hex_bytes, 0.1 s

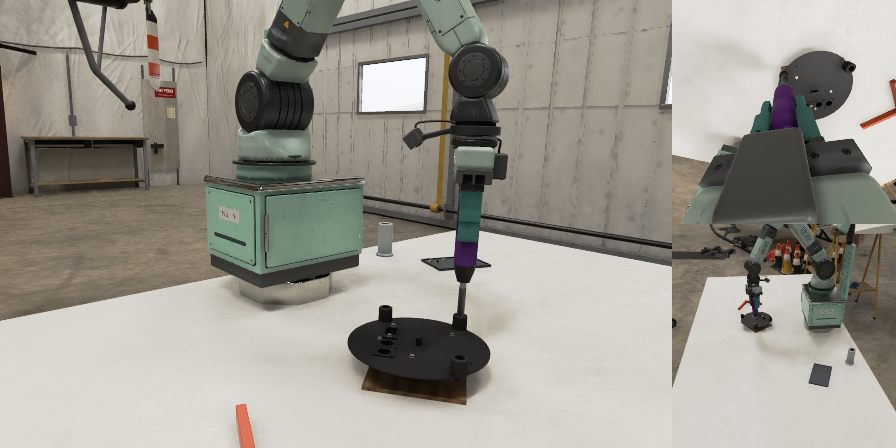R 196 141 704, -1 100 0, -20 0 -98, 33. Camera 1091, 0 19 98, 100 -2 0

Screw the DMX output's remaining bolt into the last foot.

800800800800800800FFF
